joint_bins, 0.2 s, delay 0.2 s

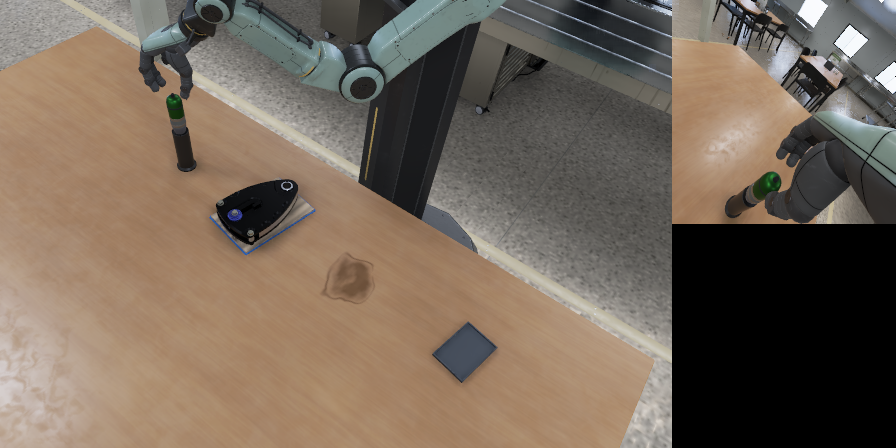R joints 110 40 88 -20 -95 27, -211 -637 242, 0 -2 -100, -82 -57 1, 48, tips 19 22 149, 31 90 150, 8 90 150, -14 48 79. Torso joints 618. Base. Camera 795 -870 998, -52 37 -77, 50 86 7

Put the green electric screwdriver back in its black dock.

128 130 129 128 125 127 107 128 128 128 128 128 128 128 128 128 128 128 128 128 128 128 128
